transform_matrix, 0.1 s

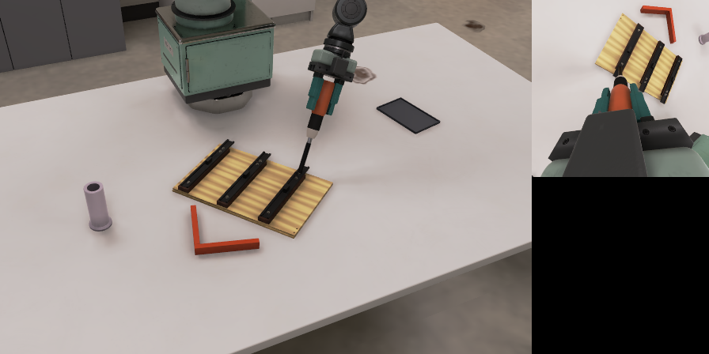R 381 109 155, 35 -45 -82, -26 -89 37, 35. Camera 1382 -508 884, -70 34 -63, 42 91 2
matrix: 0.901 -0.261 0.347 0.381 -0.085 -0.890 -0.448 0.109 0.425 0.374 -0.824 0.155; gripper: 0.035

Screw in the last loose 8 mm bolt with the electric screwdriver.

matrix: 0.911 -0.185 0.369 0.377 0.014 -0.880 -0.474 0.115 0.413 0.437 -0.799 0.148; gripper: 0.000
